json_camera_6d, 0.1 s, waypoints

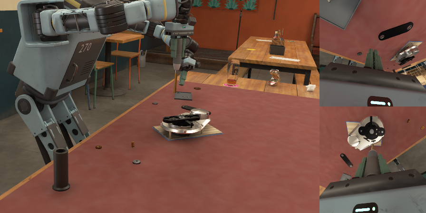R 69 -203 1452, -6 95 29, -75 15 -65, 31. L 112 -120 1901, -22 95 -21, 47 -9 -88, 2. Base. Camera 532, 6 -96 -29
{"right": {"position": [0.069, -0.203, 1.452], "rotation": [0.660, 0.256, -0.706, -0.749, 0.151, -0.645], "gripper": 0.031}, "left": {"position": [0.112, -0.120, 1.901], "rotation": [0.853, 0.292, 0.432, 0.474, -0.088, -0.876], "gripper": 0.002}, "base": [0.000, 0.000, 0.000]}

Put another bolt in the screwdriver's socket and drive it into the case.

{"right": {"position": [0.066, -0.221, 1.470], "rotation": [0.668, 0.255, -0.699, -0.742, 0.156, -0.652], "gripper": 0.000}, "left": {"position": [0.106, -0.119, 1.874], "rotation": [0.798, 0.359, 0.483, 0.554, -0.123, -0.823], "gripper": 0.000}, "base": [0.000, 0.000, 0.000]}
